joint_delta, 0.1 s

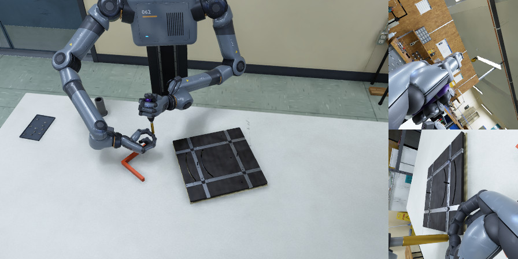R joints 36 49 -53 80 142 -60 21, 490 -63 91, -58 81 7, 65 51 -56, 0, tips 17 40 107, 24 51 109, 6 44 68, -13 42 61. L joints 10 23 -49 113 41 9 71, 481 -118 275, -5 -97 26, -98 -1 -20, 0, tips 70 -94 79, 25 -47 84, 6 -37 74, -13 -38 73. Torso joints 653. Base. Camera 1411 43 1087, -69 5 -73, 7 100 0

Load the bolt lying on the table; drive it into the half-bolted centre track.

R483516504531503539507500t502502500i500496497m500500500r500500500 L499500501502499496499500t498498500i500501498m500498496r500499497 B500500500
